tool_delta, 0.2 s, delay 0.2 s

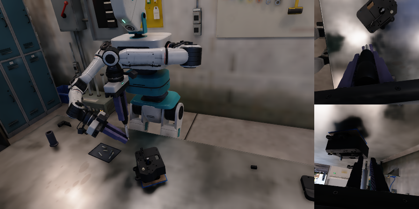R -202 574 732, 79 60 -12, 15 0 99, 18. L -188 445 731, 0 100 -1, -27 -1 -96, 32. Base. Camera 703, -4 48 87, 100 9 0

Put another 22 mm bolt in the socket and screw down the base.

R498507457499507498500 L534520475500500500468 B500500500
